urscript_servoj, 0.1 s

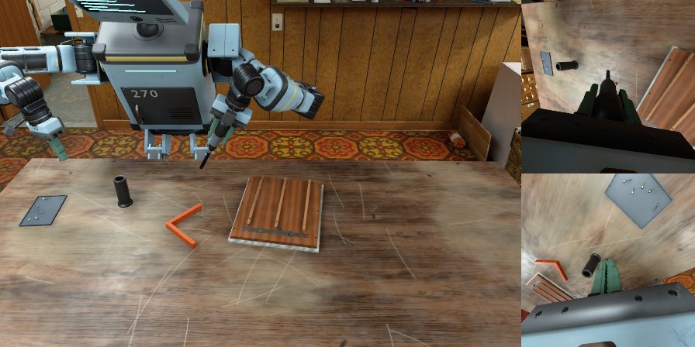R joints 136 58 -104 117 -75 73 91, 460 -221 948, 3 26 -97, -57 -79 -23, 2. L joints 83 58 -33 119 -75 99 -129, 418 245 991, -5 -46 -88, 9 88 -47, 36. Torso joints 383. Base. Camera 1488 387 1587, -83 -1 -56, -1 100 0
servoj([2.3667, 1.0051, -1.8223, 2.0358, -1.3146, 1.2702, 1.5892]) # right
rq_move(251) # right
servoj([1.4402, 1.0189, -0.5766, 2.0771, -1.3083, 1.7325, -2.2454]) # left
rq_move(171) # left
set_torso([0.383])
set_base([0.000, 0.000, 0.0000])

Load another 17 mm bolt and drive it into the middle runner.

servoj([2.3460, 0.9256, -1.7849, 2.0544, -1.2995, 1.1925, 1.3188]) # right
rq_move(254) # right
servoj([1.4611, 0.9222, -0.5854, 2.0071, -1.2750, 1.6409, -2.2302]) # left
rq_move(255) # left
set_torso([0.382])
